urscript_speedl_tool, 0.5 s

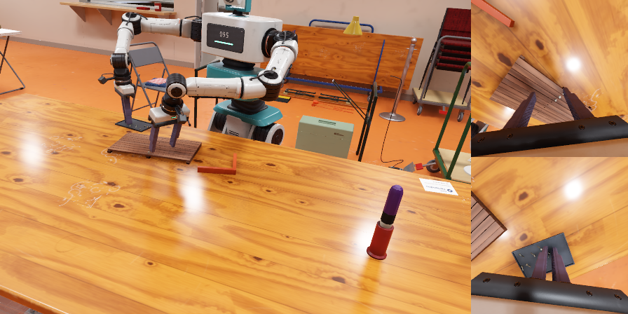R -433 549 1412, 5 100 3, -55 0 84, 11. L -226 520 1115, -24 93 28, -76 0 -65, 71. Base. Camera 570, 3 44 90, 100 -7 0

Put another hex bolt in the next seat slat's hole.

speedl(in_tool([0.001, 0.000, 0.015, 0.00, -0.01, 0.00]), a=5) # right
rq_move(255) # right
speedl(in_tool([0.000, 0.000, 0.000, 0.00, 0.00, 0.00]), a=5) # left
rq_move(114) # left
set_base([0.000, 0.000, 0.000])
